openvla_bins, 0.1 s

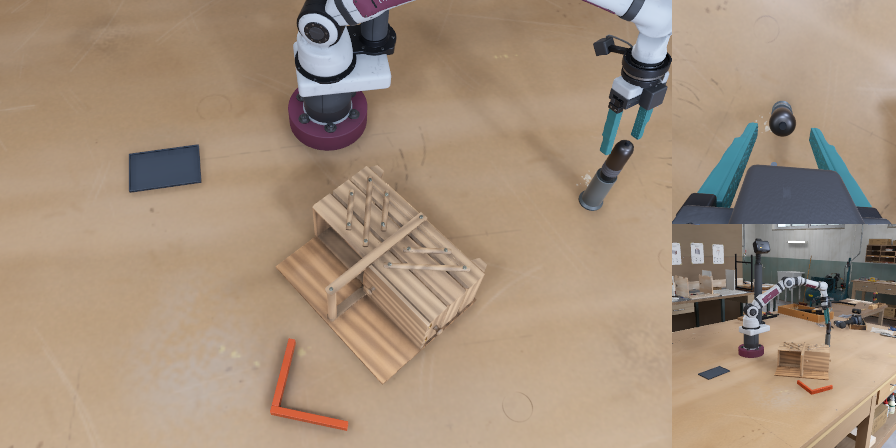R 505 -149 1109, 12 64 76, -88 42 -22, 60. Camera 1090, -1 -49 -87

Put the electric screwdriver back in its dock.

118 133 126 130 134 134 69
